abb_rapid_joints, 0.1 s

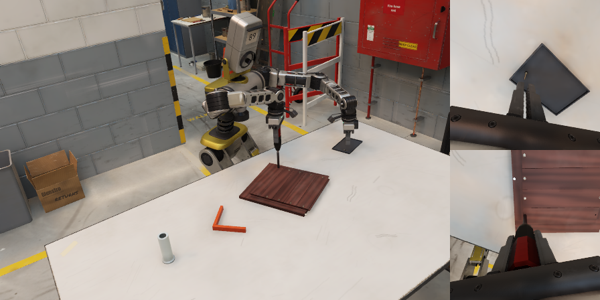R joints 127 44 -115 125 -68 77 57, 338 -152 179, 0 0 -100, 27 -96 0, 32. L joints 82 27 -87 69 -98 86 -116, 554 163 53, 2 1 -100, -38 92 0, 6. Torso joints 321. Base. Camera 1095 -1466 982, -55 68 -49, 81 58 -11
T_ROB_R: MoveAbsJ [126.9,44.2,-115.3,125.4,-67.7,77.0,57.0], vmax, fine, tool0;
T_ROB_R: g_MoveTo 32.2;
T_ROB_L: MoveAbsJ [82.0,26.9,-86.6,68.9,-97.6,86.3,-115.6], vmax, fine, tool0;
T_ROB_L: g_MoveTo 6.0;
Set_torso [321.3];
Set_base [0.0,0.0,0.0];

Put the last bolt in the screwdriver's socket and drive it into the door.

T_ROB_R: MoveAbsJ [126.6,44.2,-115.2,125.4,-67.9,77.1,55.6], vmax, fine, tool0;
T_ROB_R: g_MoveTo 0.0;
T_ROB_L: MoveAbsJ [81.4,26.8,-86.8,68.6,-97.9,85.7,-115.7], vmax, fine, tool0;
T_ROB_L: g_MoveTo 8.0;
